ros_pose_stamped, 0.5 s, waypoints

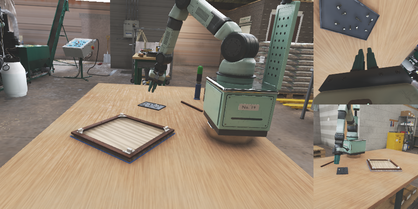R 351 -439 92, 28 -31 -91, 96 11 26, 13. Camera 373 879 396, -4 -96 -29, -100 3 5
pose: {position: {x: 0.3509, y: -0.4390, z: 0.0915}, orientation: {x: 0.666, y: 0.714, z: -0.017, w: 0.215}}
gripper: {position: 0.0126}

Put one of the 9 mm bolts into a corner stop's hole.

pose: {position: {x: 0.3683, y: -0.4282, z: 0.0929}, orientation: {x: 0.456, y: 0.801, z: -0.120, w: 0.369}}
